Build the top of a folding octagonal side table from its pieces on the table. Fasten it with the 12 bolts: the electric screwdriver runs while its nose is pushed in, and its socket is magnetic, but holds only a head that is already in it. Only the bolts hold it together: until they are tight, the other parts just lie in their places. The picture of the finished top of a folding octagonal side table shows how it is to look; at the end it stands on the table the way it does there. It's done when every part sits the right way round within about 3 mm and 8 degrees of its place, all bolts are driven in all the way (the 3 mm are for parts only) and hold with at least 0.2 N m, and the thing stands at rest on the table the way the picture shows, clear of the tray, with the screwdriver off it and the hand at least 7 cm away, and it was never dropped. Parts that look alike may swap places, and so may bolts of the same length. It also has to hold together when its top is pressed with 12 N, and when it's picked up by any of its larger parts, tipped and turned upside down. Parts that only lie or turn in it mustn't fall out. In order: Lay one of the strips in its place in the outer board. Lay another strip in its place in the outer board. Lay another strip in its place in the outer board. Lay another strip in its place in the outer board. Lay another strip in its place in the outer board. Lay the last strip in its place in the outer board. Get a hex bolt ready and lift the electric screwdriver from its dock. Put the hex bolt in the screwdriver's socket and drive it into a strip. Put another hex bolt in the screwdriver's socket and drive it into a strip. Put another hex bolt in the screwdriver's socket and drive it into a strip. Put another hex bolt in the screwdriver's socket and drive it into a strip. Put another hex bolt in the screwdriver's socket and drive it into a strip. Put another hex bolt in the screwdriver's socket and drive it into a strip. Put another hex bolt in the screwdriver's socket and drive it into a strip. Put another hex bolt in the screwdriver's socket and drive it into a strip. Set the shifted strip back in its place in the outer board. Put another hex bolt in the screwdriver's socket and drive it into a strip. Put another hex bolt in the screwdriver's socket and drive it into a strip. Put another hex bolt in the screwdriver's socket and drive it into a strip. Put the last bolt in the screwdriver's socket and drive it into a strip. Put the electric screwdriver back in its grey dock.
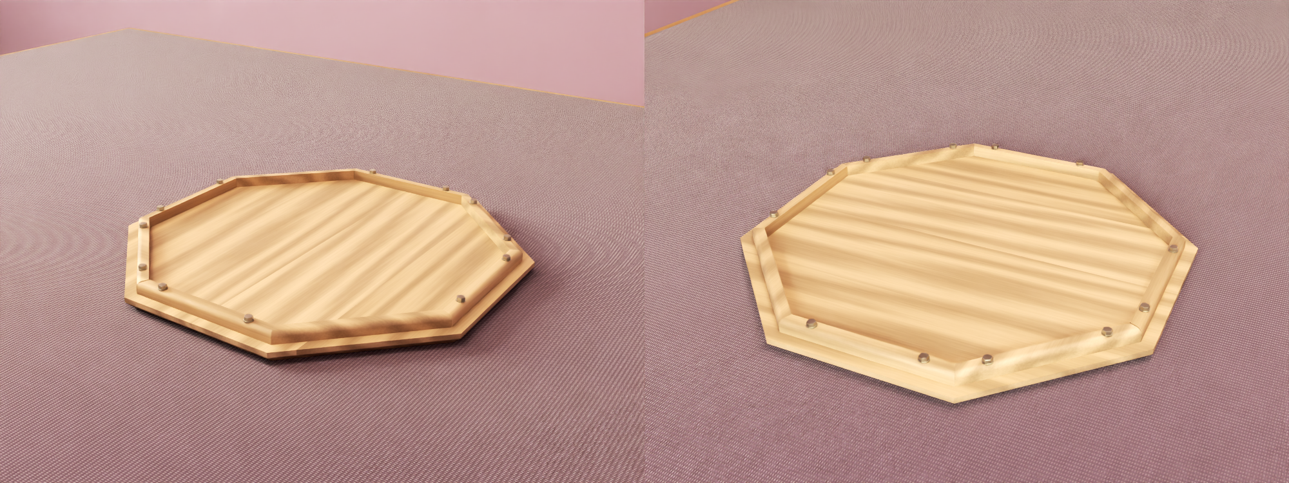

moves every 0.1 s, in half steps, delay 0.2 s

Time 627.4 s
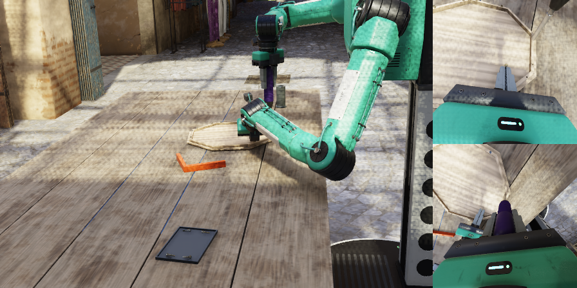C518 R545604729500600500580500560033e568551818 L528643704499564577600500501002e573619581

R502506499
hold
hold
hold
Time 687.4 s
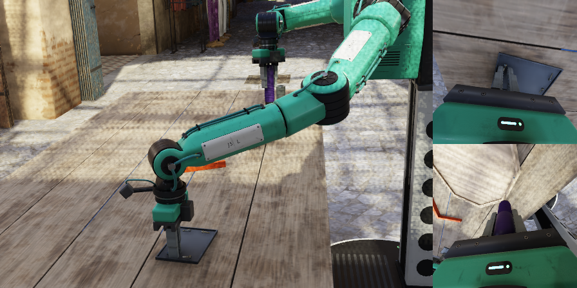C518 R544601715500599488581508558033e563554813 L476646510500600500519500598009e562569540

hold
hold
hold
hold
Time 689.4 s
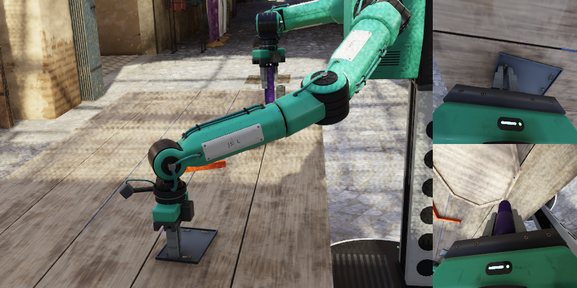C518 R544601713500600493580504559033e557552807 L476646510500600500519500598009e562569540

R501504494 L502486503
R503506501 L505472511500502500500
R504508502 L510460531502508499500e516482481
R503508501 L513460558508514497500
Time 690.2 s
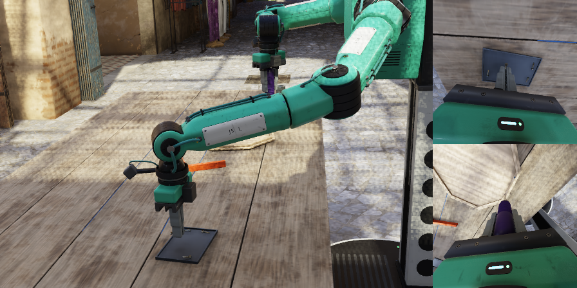C518 R544602710500600500580500559033e553552802 L479637524503600505531494595002e569564535

R504506502 L518492612515528498500
R504508502 L517494614516528499500e497506502
L515498615516528499500
L515500615518528498500
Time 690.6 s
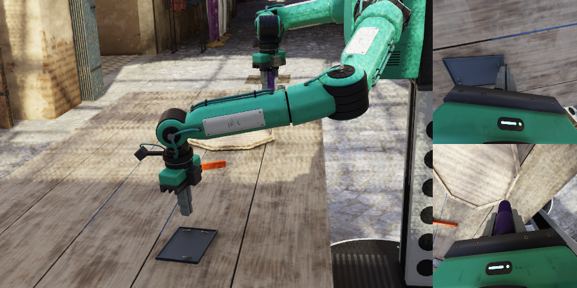C518 R544603710500600500580500559033e553553802 L482635547507599514550484585002e571565534

R501506502 L517500619518528498500
L520496615517528501500
R500506500 L521490614517528504500
L521490614517526504500
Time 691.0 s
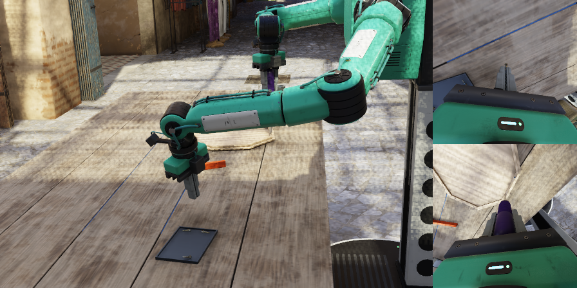C518 R544603710500600500580500559033e553553802 L485636571511596524567475570002e569569536

R503506501 L519494613518526503500
L518498612518526503500e475526527
R503506501 L518498609517526504500
L517496607517526504500
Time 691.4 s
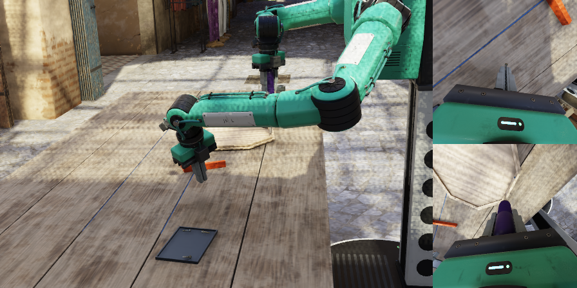C518 R544603710500600500580499559033e553553802 L489635593514594532578470554002e567573539

L519494606518526506500
L518492604519524507500
R503506501 L518496604519524507500
L517498607519524507500
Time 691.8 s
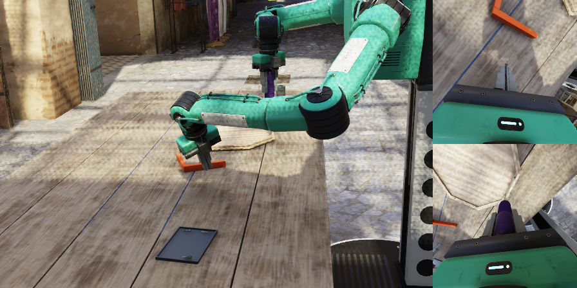C518 R544603710500600500580499559033e553553802 L493634619519589542589467531002e561581547

L517498607519524507500
R501506502 L516496605520524509500e473530547
L519492603520522509500
R501506502 L522492604520522509500
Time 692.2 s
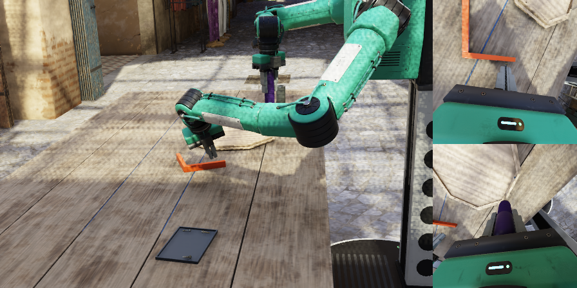C518 R544603710500600500580500560033e553553802 L496634642522584550595469509002e556588557

L523494606520522509500
L522496607521522511500
L518498604520520513500
L519500603520520513500
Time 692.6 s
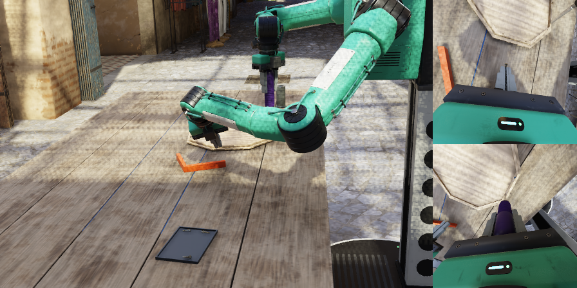C518 R544603710500600500580500560033e553553802 L500633665526577558596476489002e551595569

R502506499 L521500605521520511500
R502508499 L522504604519518512500
R503506501 L520508596519516512500
L516514582516514511500e493520556
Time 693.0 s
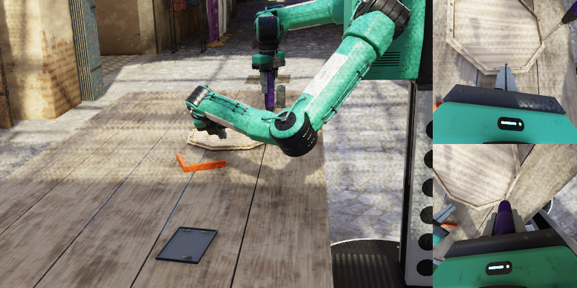C518 R544604710500600500580499559033e553553802 L504633685529571564595486473002e549600579

R503506501 L513522563512510509500
L509526541509508506500
L505524520505504504500
L503518505
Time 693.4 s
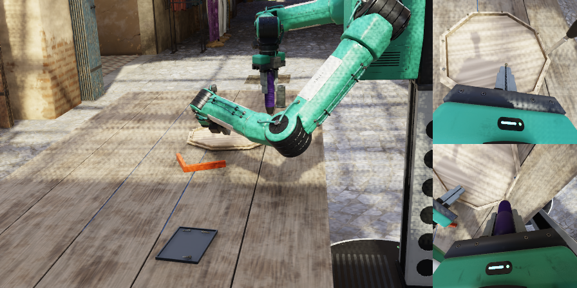C518 R544604710500600500580500560033e553553802 L507638704531565569592498461002e548606593

R502506499 L503512498
L503508498
R501508502 L502508499
L502508499
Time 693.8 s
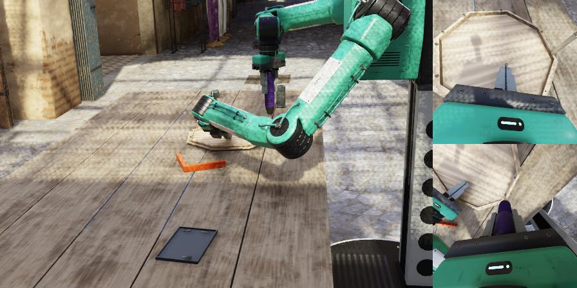C518 R544604710500600500580500560033e553553802 L507641705531564570592500460002e549607594

L502506499
L500504500
R502506499
R502508499
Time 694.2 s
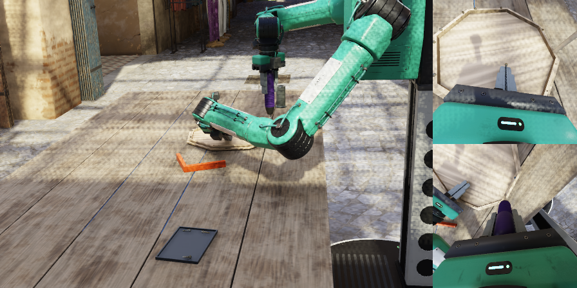C518 R544604710500600500580500560033e553554802 L507642705531564570592500460002e549608594

hold
hold
hold
hold
